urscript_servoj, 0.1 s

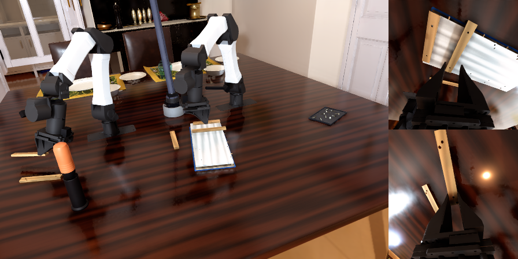R joints -46 -13 137 41 102 -107, 195 -548 55, 3 -33 -94, -86 48 -20, 18. L joints 53 19 94 66 85 -43, 268 47 68, -6 -7 -100, 99 -11 -6, 32. Camera 1188 -324 542, -84 29 -46, 36 93 -7
servoj([-0.7982, -0.2247, 2.3863, 0.7119, 1.7797, -1.8600]) # right
rq_move(194) # right
servoj([0.9268, 0.3318, 1.6384, 1.1552, 1.4777, -0.7550]) # left
rq_move(147) # left

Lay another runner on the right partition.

servoj([-0.7413, -0.3409, 2.4594, 0.6073, 1.6919, -1.7375]) # right
rq_move(229) # right
servoj([0.8979, 0.3843, 1.5834, 1.1670, 1.3809, -0.5864]) # left
rq_move(137) # left
